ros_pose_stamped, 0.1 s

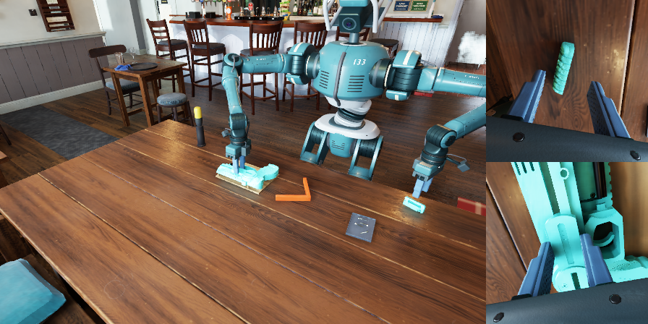R 492 -245 821, 1 0 -100, -100 -1 -1, 31. L 284 386 843, 0 0 -100, 95 -30 0, 48. Base. Camera 1279 373 1443, -69 -52 -51, -59 80 -3
right_pose: {position: {x: 0.4923, y: -0.2450, z: 0.8213}, orientation: {x: -0.710, y: 0.705, z: -0.002, w: 0.003}}
right_gripper: {position: 0.0307}
left_pose: {position: {x: 0.2835, y: 0.3863, z: 0.8428}, orientation: {x: 0.806, y: 0.591, z: -0.001, w: 0.001}}
left_gripper: {position: 0.0484}
base: {forward: 0.0000, left: 0.0000, turn_left: 0.000}

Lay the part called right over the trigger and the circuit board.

right_pose: {position: {x: 0.4923, y: -0.2448, z: 0.8213}, orientation: {x: -0.710, y: 0.704, z: -0.002, w: 0.004}}
right_gripper: {position: 0.0447}
left_pose: {position: {x: 0.2835, y: 0.3864, z: 0.8427}, orientation: {x: 0.806, y: 0.591, z: -0.001, w: 0.001}}
base: {forward: 0.0000, left: -0.0002, turn_left: 0.000}
